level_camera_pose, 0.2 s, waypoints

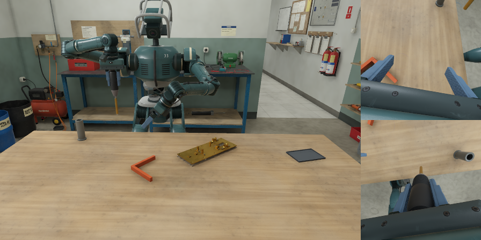R -336 271 1200, 1 100 -2, -100 0 -6, 37. L -150 420 1057, -63 76 13, 20 0 98, 110. Base. Camera 1347, 0 37 93, 100 0 0
R416568550501600498400500494037 L463605514437576513520500598110 B500500500

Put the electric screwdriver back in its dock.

R416568550500600498400500494027 B499479500
